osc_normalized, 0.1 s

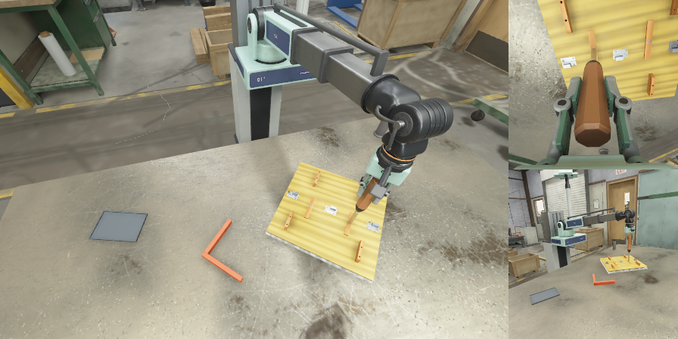R 797 25 185, 1 0 -100, -75 -66 -1, 27. Base. Camera 1029 -334 670, -61 16 -77, 26 96 -1

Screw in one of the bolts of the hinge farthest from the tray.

[0.006, 0.013, 0.039, 0.000, 0.000, 0.000, 0.80, 0.000, 0.000, 0.000]
